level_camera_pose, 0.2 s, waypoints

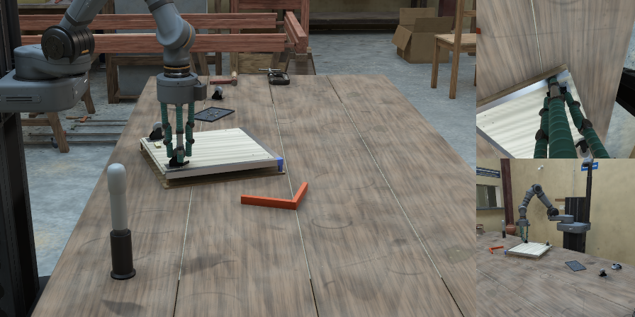R -150 570 1681, 0 100 1, -79 0 -62, 37. Base. Camera 649, 0 33 94, 100 1 0
R463643670500600501421500438037 B500500500

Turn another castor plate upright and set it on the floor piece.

R463643670500600501421500438050
